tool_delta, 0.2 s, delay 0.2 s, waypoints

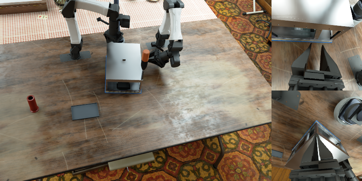R -71 1175 1332, 1 100 -1, 58 0 81, 5. L 181 1239 1266, -73 68 7, 10 0 100, 32. Camera 2071, 7 78 63, 100 -9 0

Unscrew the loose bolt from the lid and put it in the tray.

R500500500500499431498 L501500500501500500500
